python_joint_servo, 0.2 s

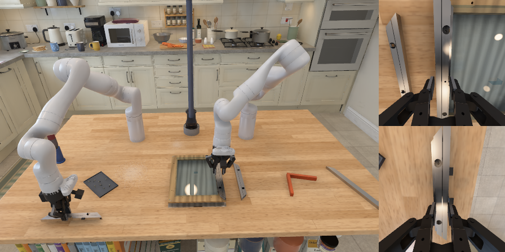R joints -20 55 -5 69 5 57 105, 636 -506 48, -1 0 -100, 100 2 -1, 23. L joints -6 50 -56 108 53 51 103, 433 118 67, 1 -2 -100, -1 -100 2, 30. Camera 1246 -21 798, -86 1 -52, 2 100 -2
right.servo_j([-0.341, 0.954, -0.086, 1.205, 0.082, 0.990, 1.832])
right.gripper.move(0.023)
left.servo_j([-0.109, 0.871, -0.985, 1.890, 0.931, 0.898, 1.805])
left.gripper.move(0.030)

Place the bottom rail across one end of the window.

right.servo_j([-0.338, 0.914, -0.091, 1.191, 0.081, 1.045, 1.826])
right.gripper.move(0.000)
left.servo_j([-0.108, 0.873, -0.985, 1.889, 0.931, 0.898, 1.804])
left.gripper.move(0.038)
